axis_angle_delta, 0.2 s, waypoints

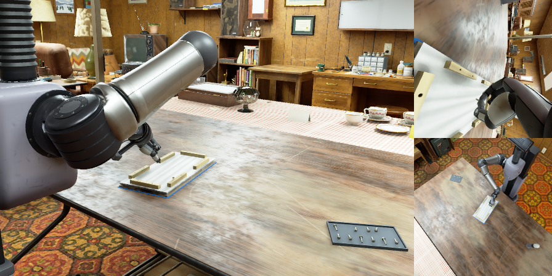R 471 76 54, 49 -35 -80, 55 84 -2, 0, tips 14 34 90, 16 45 91, 6 36 59, -8 34 53. Base. Camera -301 -706 438, 76 59 -27, 62 -79 1

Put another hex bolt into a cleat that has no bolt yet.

position: -0.5 4.2 -0.4; rotation: -0.16 -0.36 0.92 19.5; thumb: 0.0 0.0 -0.1; index: 0.0 -0.1 -0.1; middle: 0.0 0.0 0.0; ring: 0.0 0.0 0.0
base: 0.0 0.0 0.0
